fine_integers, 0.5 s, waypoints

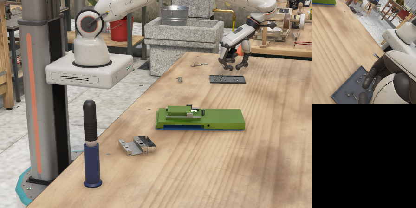R 652 123 803, 0 0 -100, -87 -49 0, 1, tips 24 50 155, 26 83 157, 9 62 105, -14 57 94, -30 56 85. Base. Camera 948 -1983 1415, -27 90 -34, 96 29 0
65158,12333,80286,27071,-15927,65,83,2405,5043,15472,2578,8326,15708,909,6187,10544,-1410,5736,9360,-3013,5580,8483,0,0,0

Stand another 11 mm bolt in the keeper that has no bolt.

66190,11330,78723,27113,-15864,-3,84,2415,5050,15504,2572,8329,15702,881,6132,10502,-1414,5733,9368,-2993,5590,8481,4,-12,-1
